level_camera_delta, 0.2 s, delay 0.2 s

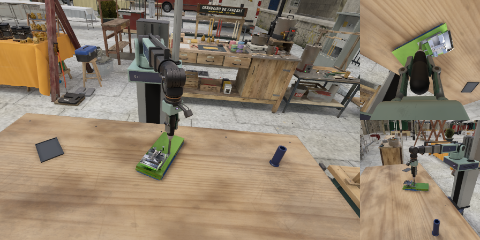R 0 483 634, 0 100 -1, -73 -1 -68, 32. Base. Camera 686, 4 57 82, 100 -8 0

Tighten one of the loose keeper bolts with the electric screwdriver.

R496500501500500500468 B500500500
